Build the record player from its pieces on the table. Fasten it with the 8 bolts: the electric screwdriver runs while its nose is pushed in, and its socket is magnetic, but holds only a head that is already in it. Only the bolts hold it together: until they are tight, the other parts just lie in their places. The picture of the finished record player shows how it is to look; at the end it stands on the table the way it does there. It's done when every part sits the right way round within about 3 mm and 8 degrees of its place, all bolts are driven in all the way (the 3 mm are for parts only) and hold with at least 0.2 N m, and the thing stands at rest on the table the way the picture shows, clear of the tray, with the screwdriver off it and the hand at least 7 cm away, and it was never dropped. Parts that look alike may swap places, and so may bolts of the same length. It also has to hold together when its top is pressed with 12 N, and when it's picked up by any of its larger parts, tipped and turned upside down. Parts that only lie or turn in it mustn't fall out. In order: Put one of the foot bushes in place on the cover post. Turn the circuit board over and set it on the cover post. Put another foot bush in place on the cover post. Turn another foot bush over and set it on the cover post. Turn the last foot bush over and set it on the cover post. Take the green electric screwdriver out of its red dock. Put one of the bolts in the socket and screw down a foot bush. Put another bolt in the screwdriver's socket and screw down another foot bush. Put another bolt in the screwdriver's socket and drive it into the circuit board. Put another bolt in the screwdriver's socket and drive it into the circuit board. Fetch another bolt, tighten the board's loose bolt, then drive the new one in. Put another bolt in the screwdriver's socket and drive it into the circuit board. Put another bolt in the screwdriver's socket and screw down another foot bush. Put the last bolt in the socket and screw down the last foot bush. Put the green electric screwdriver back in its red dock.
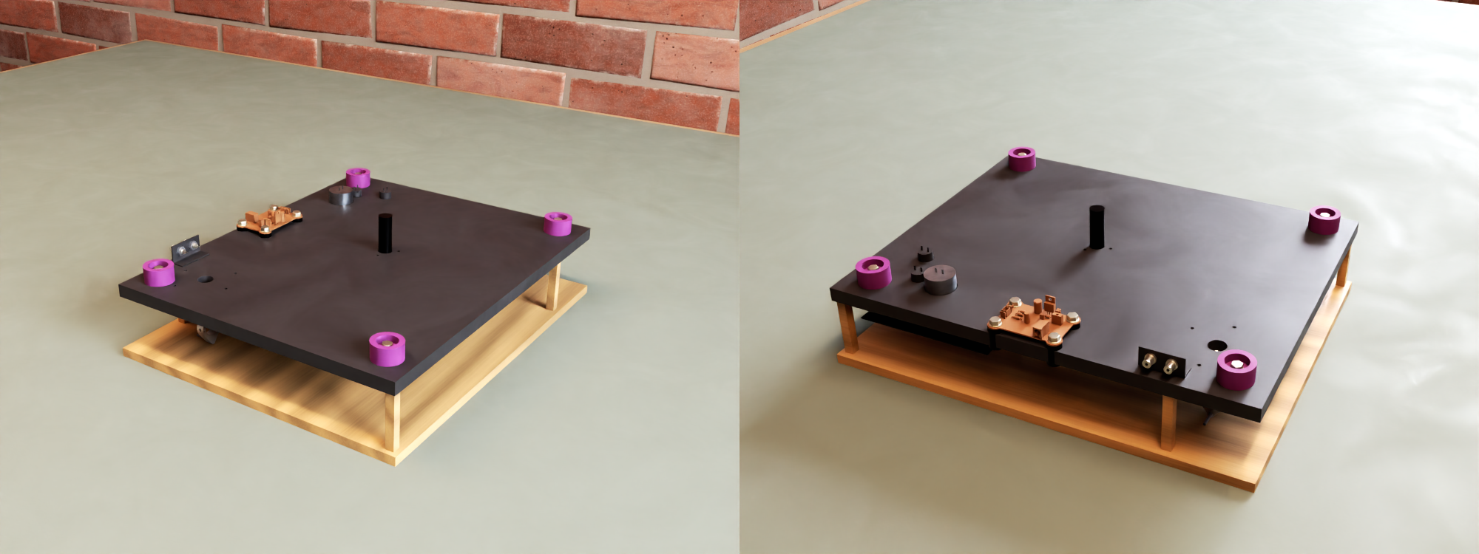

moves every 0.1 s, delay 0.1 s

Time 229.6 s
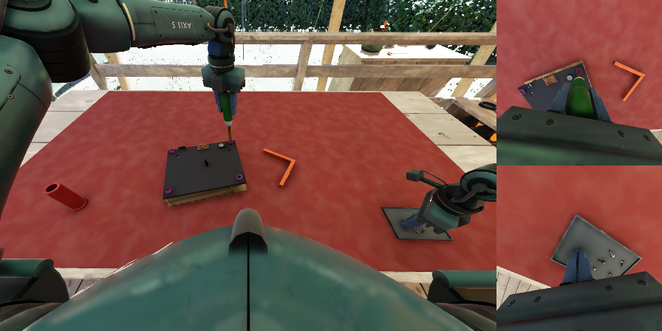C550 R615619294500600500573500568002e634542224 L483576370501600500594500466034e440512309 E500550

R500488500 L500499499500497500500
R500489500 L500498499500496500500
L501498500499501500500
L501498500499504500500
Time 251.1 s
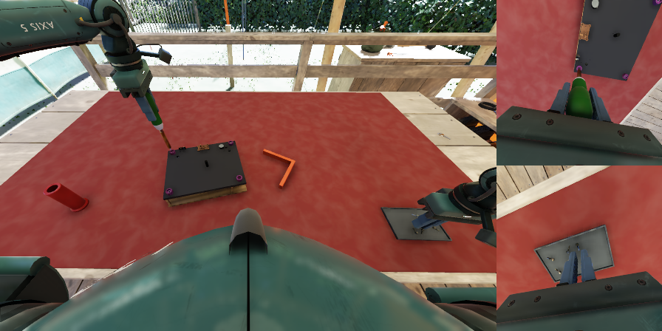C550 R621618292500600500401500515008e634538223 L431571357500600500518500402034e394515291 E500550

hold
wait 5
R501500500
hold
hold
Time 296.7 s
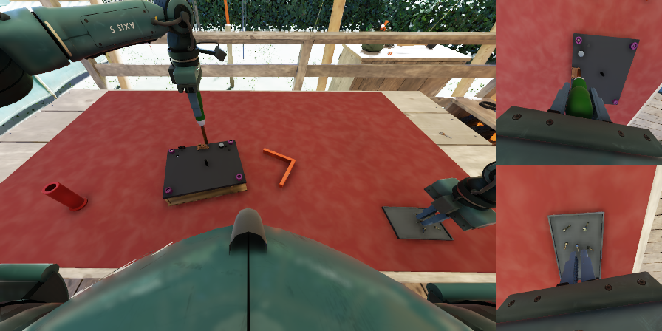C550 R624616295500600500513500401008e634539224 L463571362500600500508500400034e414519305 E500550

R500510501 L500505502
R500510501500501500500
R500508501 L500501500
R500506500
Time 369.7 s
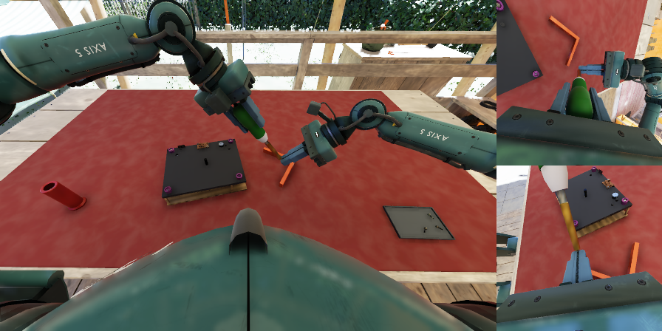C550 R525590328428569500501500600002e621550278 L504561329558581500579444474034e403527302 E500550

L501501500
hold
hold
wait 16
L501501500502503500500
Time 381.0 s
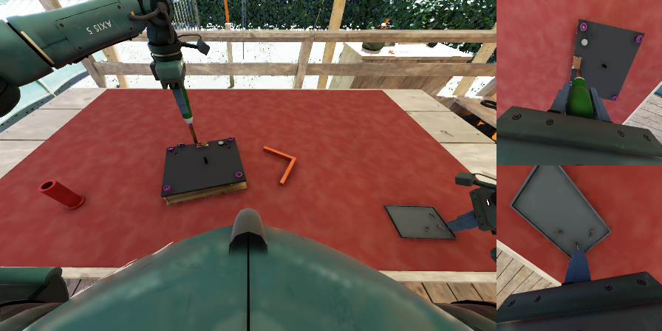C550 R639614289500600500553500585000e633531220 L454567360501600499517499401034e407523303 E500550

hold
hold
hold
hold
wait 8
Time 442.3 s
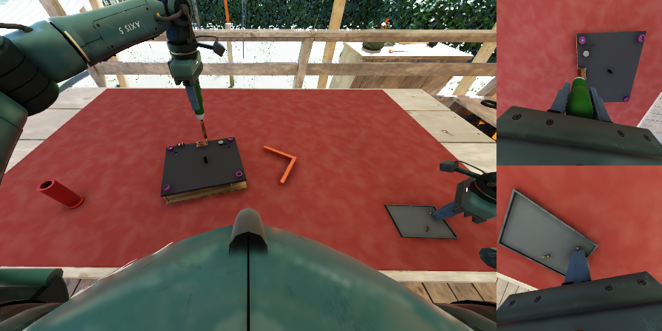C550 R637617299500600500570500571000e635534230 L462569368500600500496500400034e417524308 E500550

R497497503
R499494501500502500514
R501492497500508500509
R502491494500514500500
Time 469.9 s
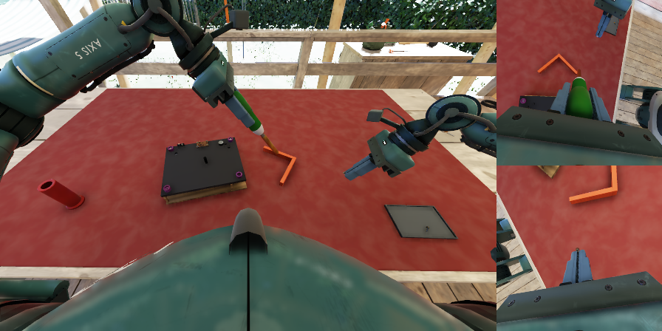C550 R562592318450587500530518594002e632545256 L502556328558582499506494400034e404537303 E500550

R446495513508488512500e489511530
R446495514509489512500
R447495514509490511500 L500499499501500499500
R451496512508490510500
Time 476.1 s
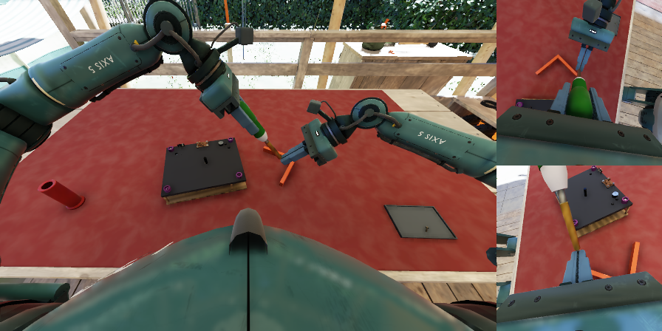C550 R524589328428570500501501600002e620555278 L504559328559581499506495400034e405539304 E500550

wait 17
L501500500497496500500
L501500499494492500500
L501500500490486500500
L501501500486480500500
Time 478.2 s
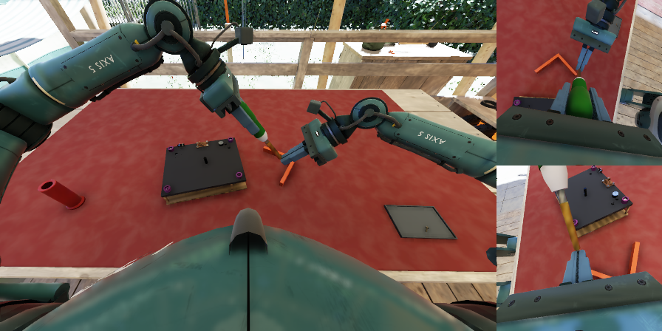C550 R524589328428569500501501600002e620555278 L504559328559581500514489402034e405538304 E500550

L501501500483476500500
L501501500482475500500
L501501500482475500500
L501501500482474500500
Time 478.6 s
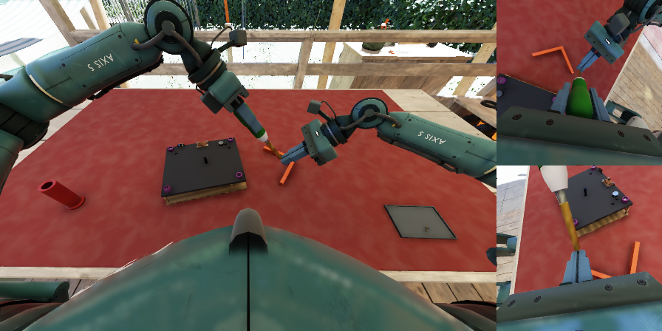C550 R524589328428570500501501600002e620555278 L504559329559581500545467417034e405537304 E500550

L501501500482474500500
L501500500481474500500
L501500501482475499500
L501500501483476499500
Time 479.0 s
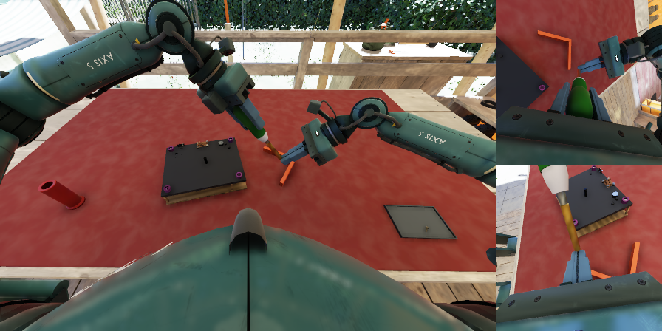C550 R524589328428569500501501600002e620555278 L504560329558581500571449452034e404536303 E500550

L501500500491487499500
L501500500501501499500
L501500500504506499500
hold
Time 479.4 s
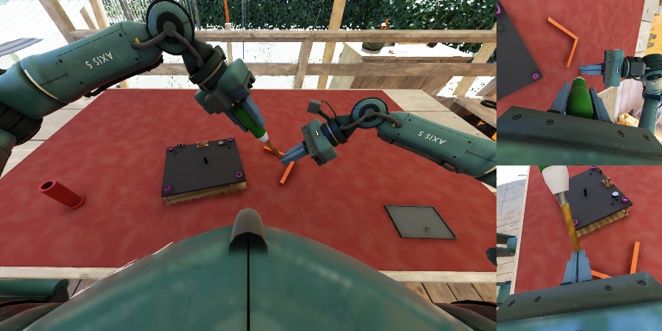C550 R524589328428569500501501600001e620555278 L504560329559581500576445466034e404535303 E500550

L501500500501501500500
hold
hold
L501500500
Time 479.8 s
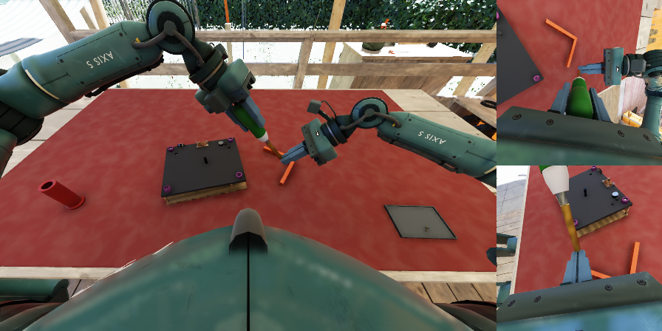C550 R524589328428569500501501600001e620555278 L504560329558581500576446464034e404535303 E500550

hold
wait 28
R499500500500500500514
R499500500500500500508
hold
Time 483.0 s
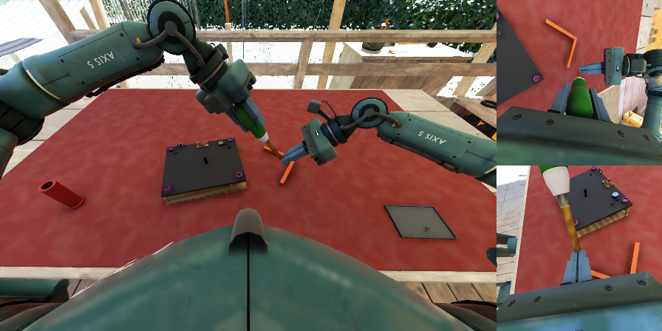C550 R524589328428569500501501600009e620555278 L504560329558581500576446464034e405535303 E500550

L500499499500500499500
L500499500
hold
R501501500
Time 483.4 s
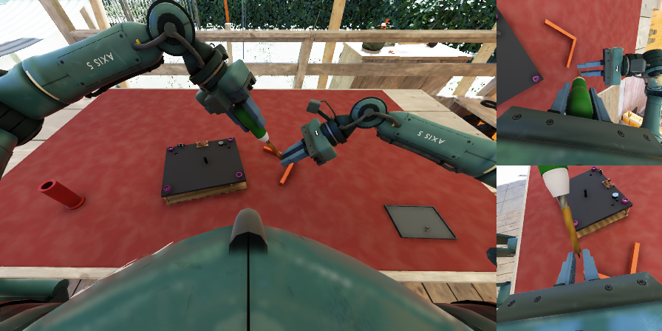C550 R524589328428569500501500600014e620555278 L505560329559581500576445464034e404536303 E500550

hold
R501500500500500500497
R500500500
R504499500
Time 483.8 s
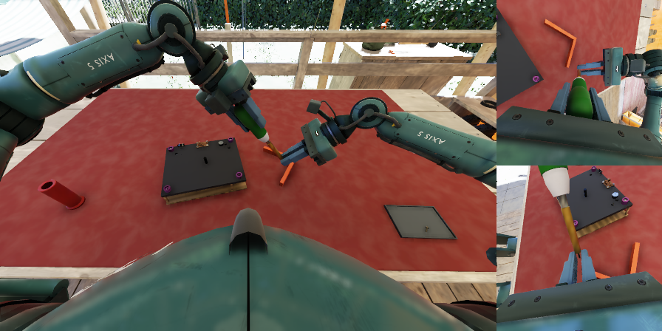C550 R524589328428569500501501600010e620555278 L505560329559581500575445464034e404536303 E500550

R511496500
R521494497497503498500 L496497500
R529494492491509496505 L492491500500500501500
R536497487486515493500 L489490500500500506500
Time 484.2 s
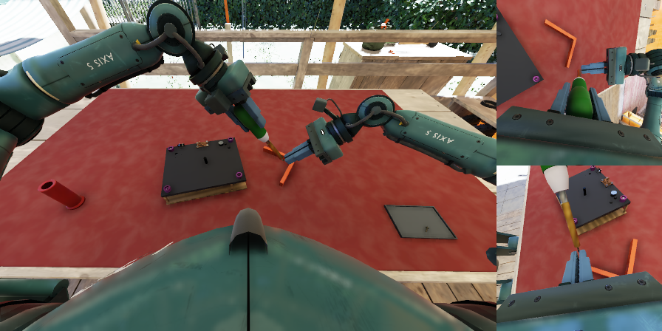C550 R530587327429571500504504600004e623552273 L504559329559581500576445464034e404535303 E500550

R544500482481521490500 L487496498500500515500
R549502479478525488500 L487504497500500523500
R551503479478528488500 L485510497500500531500e530468509
R550505479480529488500e513484465 L485513498500500532500
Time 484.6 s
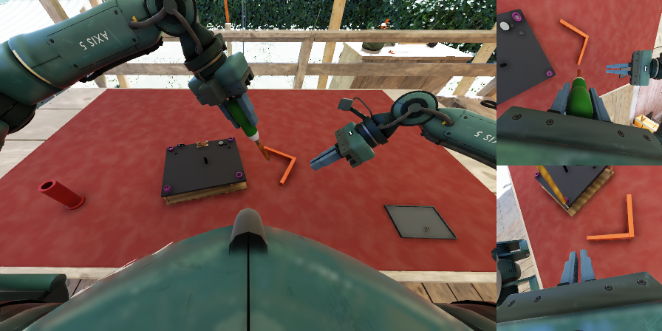C550 R549587320440580501538528588007e631546260 L498559328536593500587466464034e411525306 E500550

R550508478481529487503 L488512498500500527500
R549509477483530487503 L492512499500500518500
R549512478484530487503 L496513500500500509500
R550511478486531488496 L499510500500500503500
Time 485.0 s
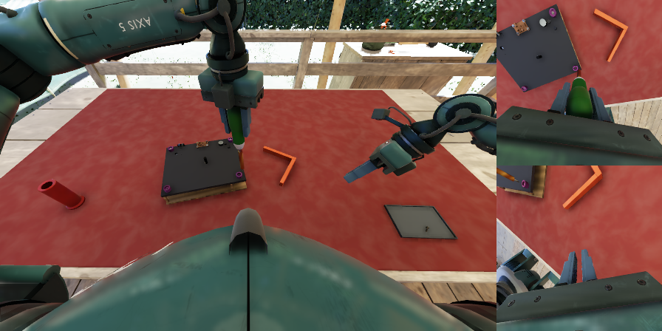C550 R570590310456590501576537554010e634539244 L494565328503600500593498464034e421519308 E500550

R551511479487532488500
R550511479488532488494e500492468 L500500499
R549512479490533488500
R548514479492533487500 L500499500
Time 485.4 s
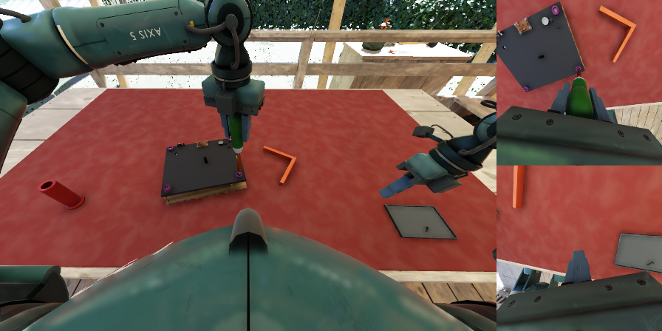C550 R591594301472596500596528506000e634534230 L493566328501600500593499464034e421519308 E500550

R547517479493532487500e497491474
R548520480495532488500
R548520481497531489500
R541520483498527490500
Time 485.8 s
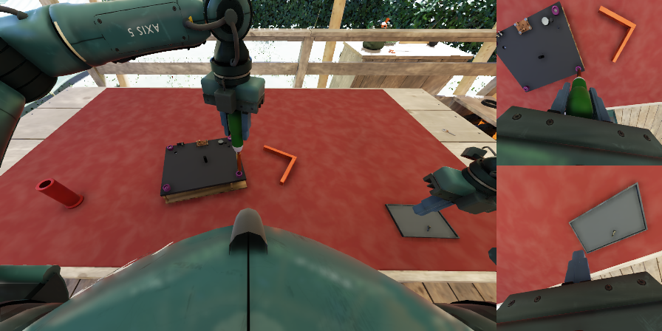C550 R612602292490599501590509458000e633529219 L493566328501600500593499464034e421519308 E500550

R529520488499519493500
R517518493499512495500
R508516497
R502513498500502499500
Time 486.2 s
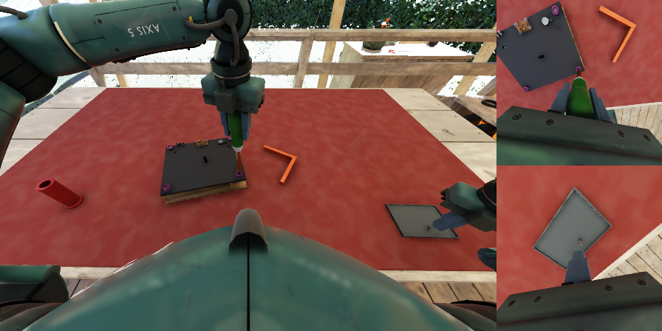C550 R623610288499600500577500436000e632528219 L493566328501600500593499464034e421519308 E500550

hold
R500502500
hold
hold
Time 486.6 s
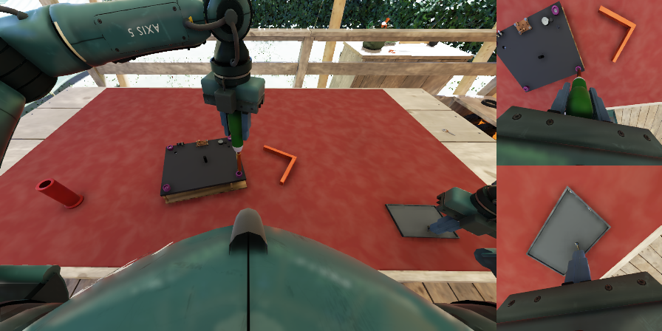C550 R623612288500600500576500436000e632528219 L493566328501600500593499464034e421519308 E500550

hold
hold
hold
hold
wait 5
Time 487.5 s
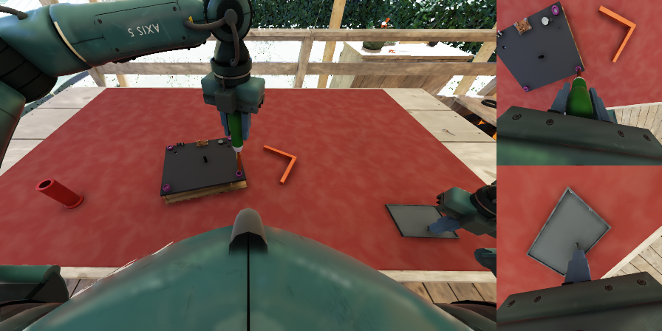C550 R623612288500600500577500436000e632528219 L493566328501600500593499464034e421519308 E500550

hold
hold
hold
hold
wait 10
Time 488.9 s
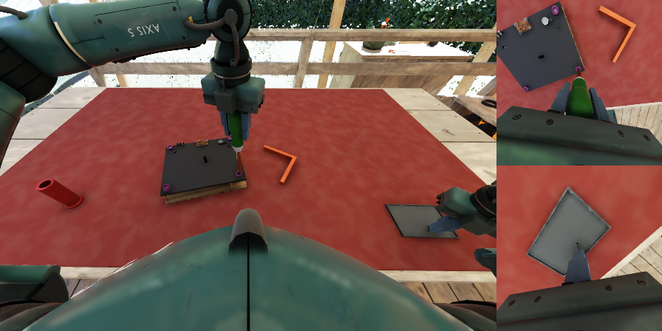C550 R623612288500600500577500436000e632528219 L493566328501600500593499464034e421519308 E500550

hold
hold
hold
hold
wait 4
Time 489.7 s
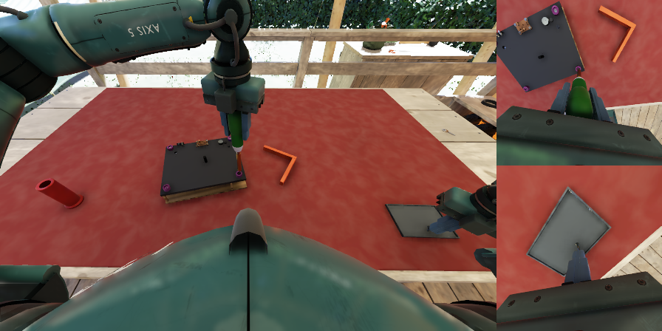C550 R623612288500600500577500436000e632528219 L493566328501600500593499464034e421519308 E500550

hold
hold
hold
hold
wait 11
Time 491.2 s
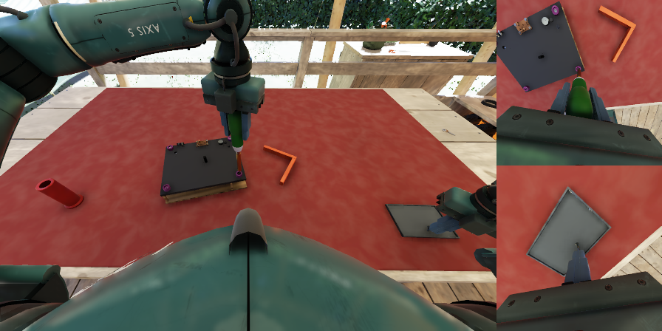C550 R623612288500600500577500436000e632528219 L493566328501600500593499464034e421519308 E500550

hold
hold
hold
hold
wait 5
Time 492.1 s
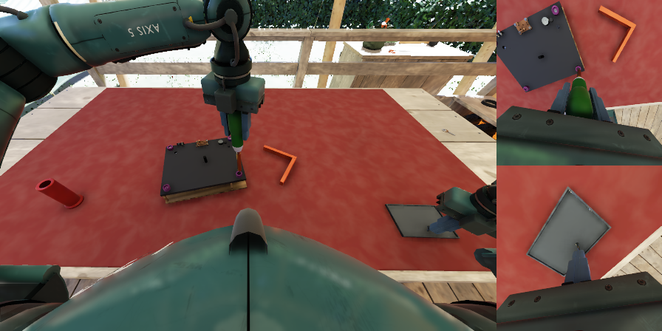C550 R623612288500600500577500436000e632528219 L493566328501600500593499464034e421519308 E500550

hold
hold
hold
hold
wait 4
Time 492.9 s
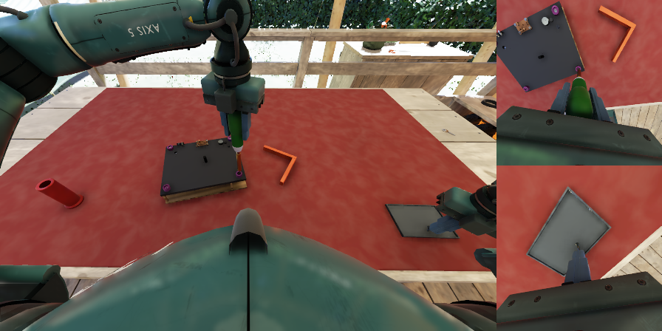C550 R623612288500600500577500436000e632528219 L493566328501600500593499464034e421519308 E500550

hold
hold
hold
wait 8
R500501500 L499501500
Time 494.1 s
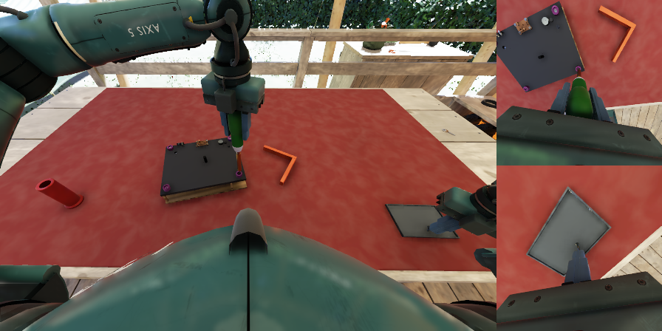C550 R623612288500600500577500436000e632528219 L493566328501600500593499464034e421519308 E500550

R500505500 L498504501
R500509499 L498505501
R500509500 L499503501
R500507500
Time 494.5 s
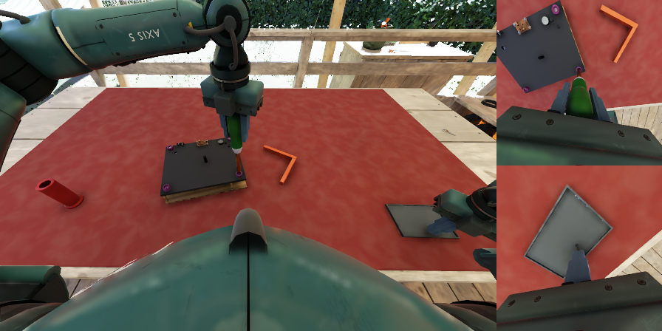C550 R623615288500600500577500436000e633528220 L493567328501600500593499464034e420520308 E500550

hold
R501501501
R503499503
R504499505
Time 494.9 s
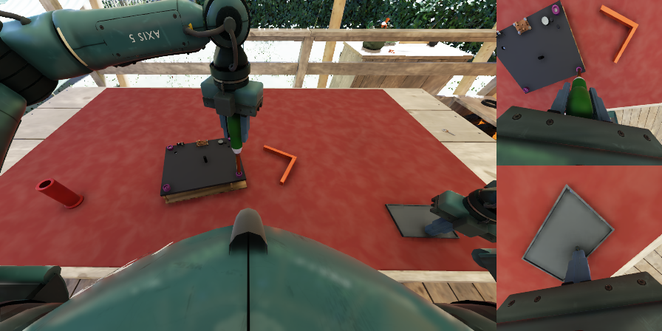C550 R624616288500600500577500436000e633529221 L493567328501600500593499464034e420520308 E500550

R505500506
R504499505
R502496503
R500493500500500500514
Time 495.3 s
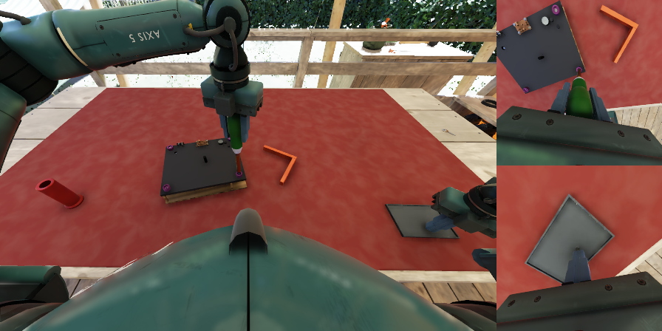C550 R625615290500600500577500436000e633529222 L493567328501600500593499464034e420520308 E500550

R497491496500500500509
R496492494e499500491
hold
hold
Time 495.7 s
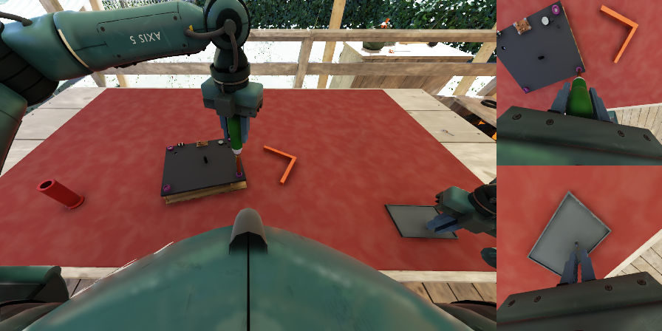C550 R624614289500600501576501436008e633531219 L493569328501600500593499464034e420521308 E500550

R500501499
hold
hold
hold
hold
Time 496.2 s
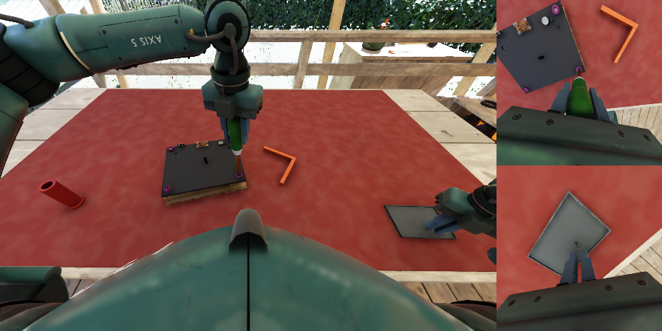C550 R624614289500600500577500436008e633531219 L493569328501600500593499464034e420521308 E500550

hold
hold
hold
hold
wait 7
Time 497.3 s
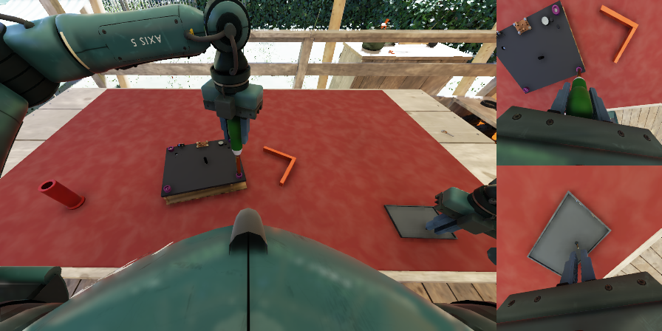C550 R624614289500600500577500436008e633531219 L493569328501600500593499464034e420521308 E500550

hold
hold
hold
hold
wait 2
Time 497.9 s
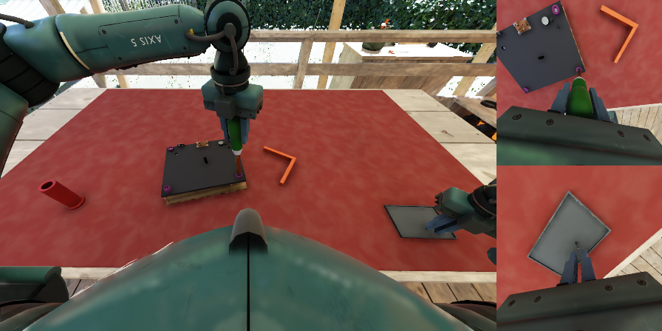C550 R624614289500600500577500436008e633531219 L493569328501600500593499464034e420521308 E500550

hold
hold
hold
hold
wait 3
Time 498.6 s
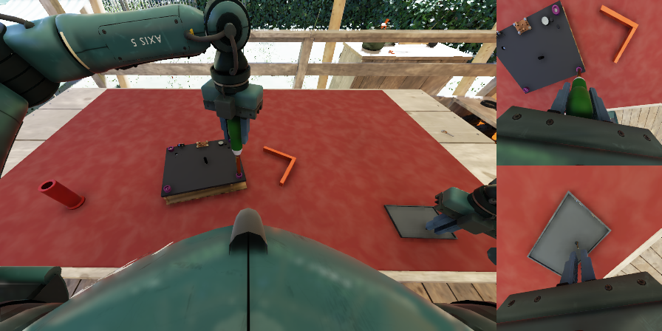C550 R624614289500600500577500436008e633531219 L493569328501600500593499464034e420521308 E500550

hold
hold
hold
hold
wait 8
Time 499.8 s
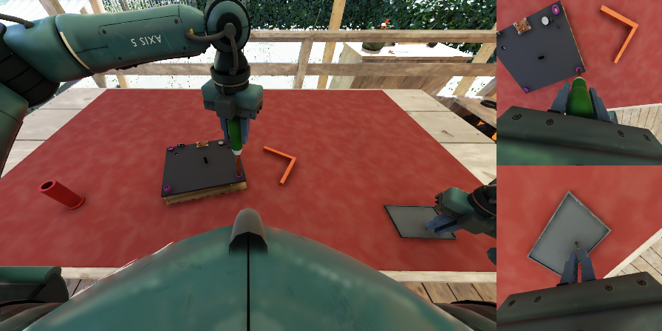C550 R624614289500600500577500436008e633531219 L493569328501600500593499464034e420521308 E500550

hold
L500500500
L500502500
L500503500
L500503500
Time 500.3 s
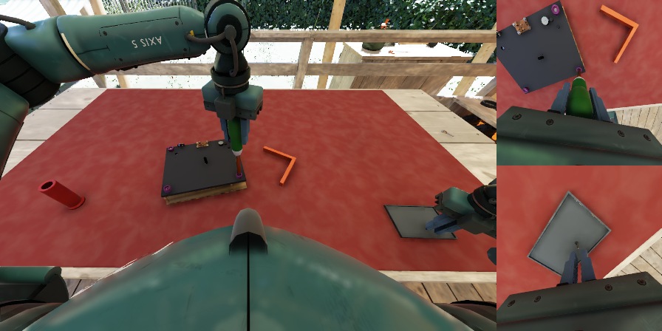C550 R624614289500600500577500436008e633531219 L493570328501600500593499464034e420521308 E500550

L500503499
L500503499
L500503500
L500503501
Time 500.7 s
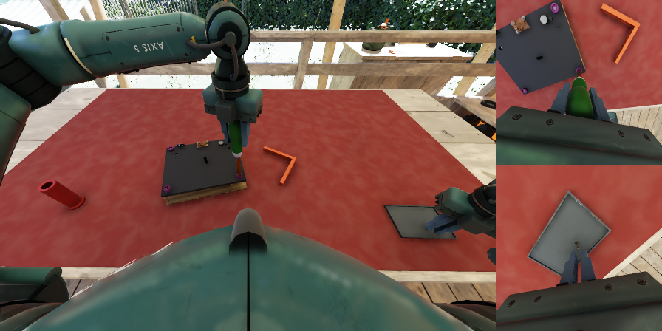C550 R624614289500600500577500436008e633531219 L493571328501600500593499464034e420522308 E500550

L500499500
hold
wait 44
L500500501
L501500501
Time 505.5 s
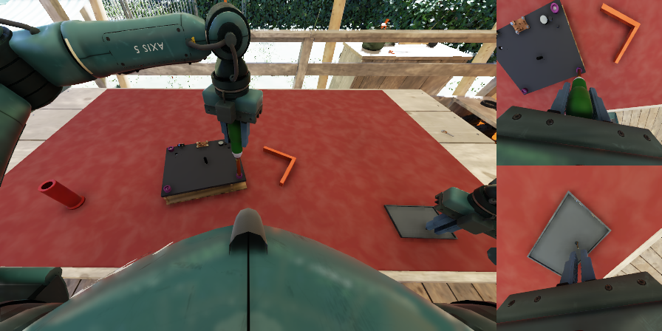C550 R624614289500600500577500436008e633531219 L493571328501600500593499464034e420522308 E500550

L501500501
hold
hold
L500500500
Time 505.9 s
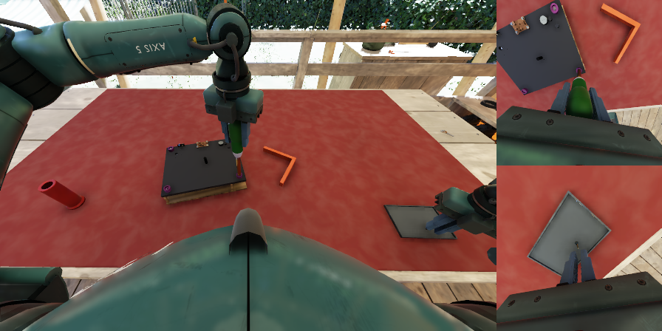C550 R624614289500600500577500436008e633531219 L493571328501600500593499464034e420522309 E500550

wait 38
L500503500
L500505500
L499507500
L499507500
hold
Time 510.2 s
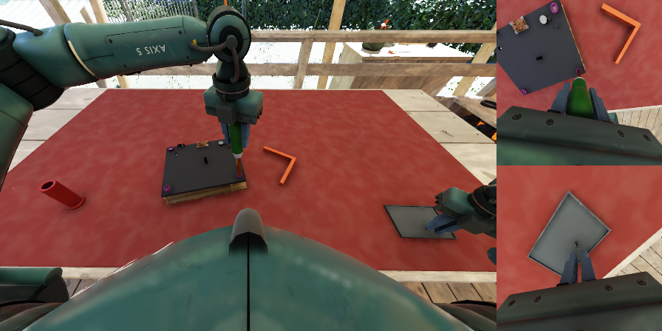C550 R624614289500600500577500436008e633531220 L493572328501600500593499464034e420523309 E500550

hold
hold
L500505500
hold
